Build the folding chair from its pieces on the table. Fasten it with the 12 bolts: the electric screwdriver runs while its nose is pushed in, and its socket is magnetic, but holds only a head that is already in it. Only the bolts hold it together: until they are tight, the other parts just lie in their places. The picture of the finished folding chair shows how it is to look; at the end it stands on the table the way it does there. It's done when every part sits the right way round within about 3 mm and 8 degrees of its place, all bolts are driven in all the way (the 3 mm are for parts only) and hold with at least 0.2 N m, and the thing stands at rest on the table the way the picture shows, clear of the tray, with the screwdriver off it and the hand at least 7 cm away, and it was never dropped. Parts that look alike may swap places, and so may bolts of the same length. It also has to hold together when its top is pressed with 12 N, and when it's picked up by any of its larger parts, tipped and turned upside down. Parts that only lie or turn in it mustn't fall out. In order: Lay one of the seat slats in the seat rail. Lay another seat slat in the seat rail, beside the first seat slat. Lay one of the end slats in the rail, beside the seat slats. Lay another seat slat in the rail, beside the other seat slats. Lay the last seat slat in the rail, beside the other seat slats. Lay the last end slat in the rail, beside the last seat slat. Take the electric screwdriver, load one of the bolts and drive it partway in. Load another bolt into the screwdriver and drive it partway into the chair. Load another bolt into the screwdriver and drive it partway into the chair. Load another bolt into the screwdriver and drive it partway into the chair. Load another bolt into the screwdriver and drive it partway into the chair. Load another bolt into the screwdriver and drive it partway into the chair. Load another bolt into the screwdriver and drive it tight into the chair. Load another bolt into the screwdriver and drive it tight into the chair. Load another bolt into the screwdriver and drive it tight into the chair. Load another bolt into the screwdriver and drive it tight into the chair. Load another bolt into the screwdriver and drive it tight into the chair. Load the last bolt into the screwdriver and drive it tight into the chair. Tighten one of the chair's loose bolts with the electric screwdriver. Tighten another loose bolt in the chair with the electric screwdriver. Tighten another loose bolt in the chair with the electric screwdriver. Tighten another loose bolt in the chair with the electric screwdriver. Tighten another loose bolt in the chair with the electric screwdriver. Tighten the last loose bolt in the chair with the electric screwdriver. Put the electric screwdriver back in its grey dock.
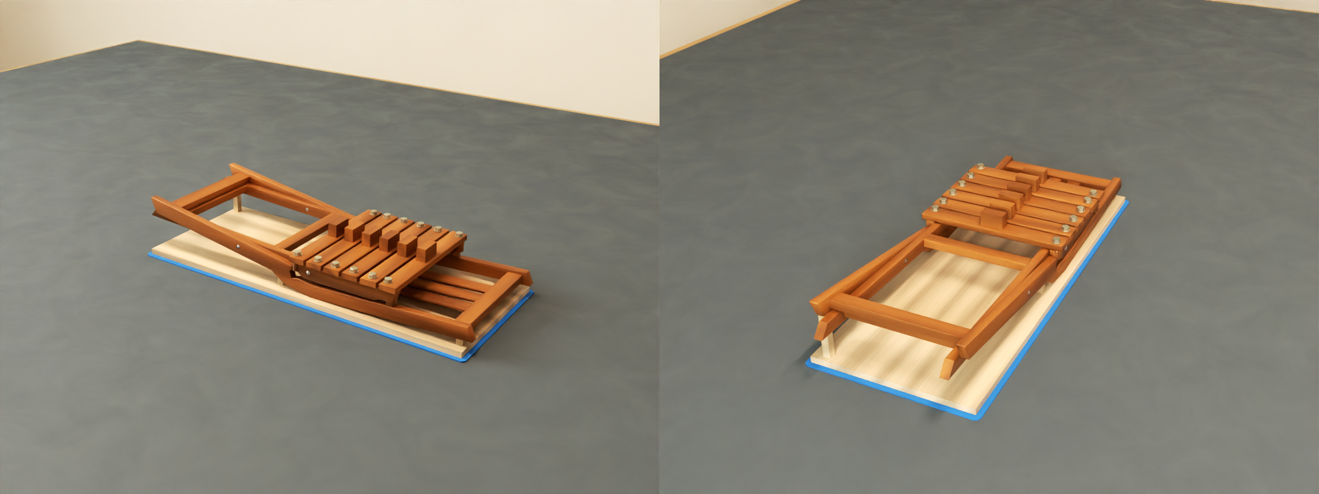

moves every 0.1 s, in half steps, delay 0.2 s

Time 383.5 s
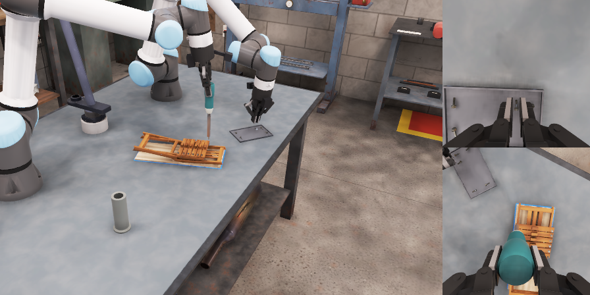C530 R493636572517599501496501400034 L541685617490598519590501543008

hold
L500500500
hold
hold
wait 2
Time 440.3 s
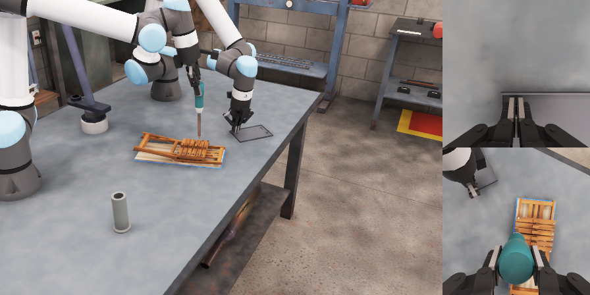C530 R485636574524597500496501400034 L521691607492598519592500540002

hold
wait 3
R500500500
R497506499
R496512499
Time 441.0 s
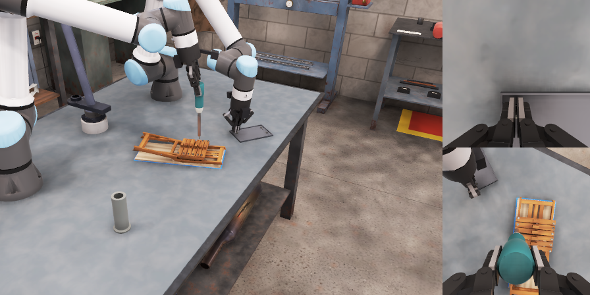C530 R485636574524597500496501400034 L521691607492598519592500540002

R497512499
hold
hold
hold
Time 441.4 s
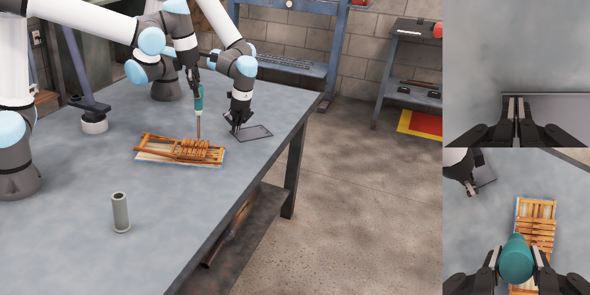C530 R484639573524597500496501400034 L521691607492598519592500540002

hold
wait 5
R498500501
R498504501
R498506501
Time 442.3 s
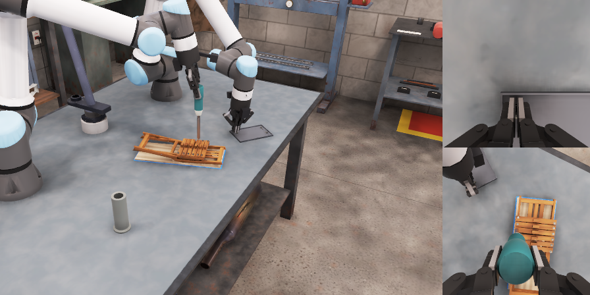C530 R484639573524597500496501400034 L521691607492598519592500540002

hold
R500502500
hold
hold
